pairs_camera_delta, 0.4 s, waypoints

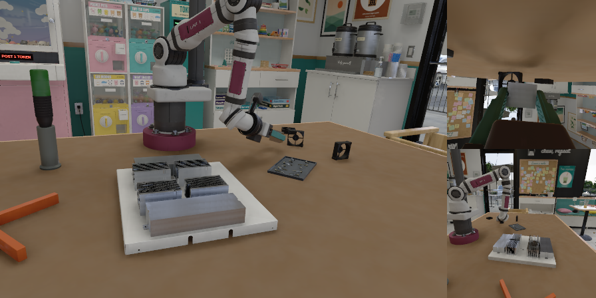R 169 -43 1004, 60 18 78, -74 -26 62, 40. Camera 298, 5 -95 -30

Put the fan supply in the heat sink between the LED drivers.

position x=-19 y=-21 z=-84 rotation rx=-3.6 ry=+3.9 rz=+25.8 grip=-40
